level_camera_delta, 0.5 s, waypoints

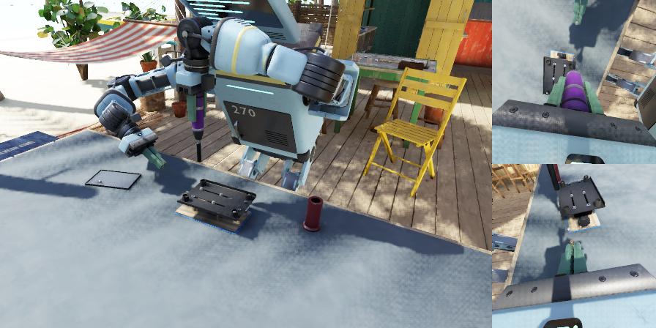R -246 479 882, 74 55 -40, -44 -5 -89, 3. L -121 299 835, -3 100 2, 47 -1 88, 33. Base. Camera 566, 2 47 88, 100 -4 0

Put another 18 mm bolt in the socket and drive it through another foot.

R567485481485503461497 L451493524500500500467 B500500500
